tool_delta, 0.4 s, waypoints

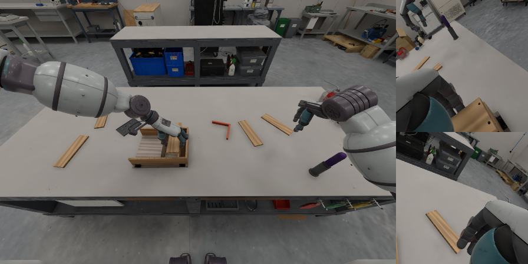R 477 459 435, 2 100 5, 47 -5 88, 43, tips 21 27 153, 30 89 155, 5 90 154. L -123 558 388, 1 100 0, -100 1 0, 56, tips 21 -18 153, 29 -95 154, 6 -95 155. Base. Head 0 50. Camera 699, 0 77 64, 100 0 0

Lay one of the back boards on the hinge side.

R500500500500500500499t500500500i500499500m500500500 L500484518501495500486t501483498i501511499m500506499 B500500500
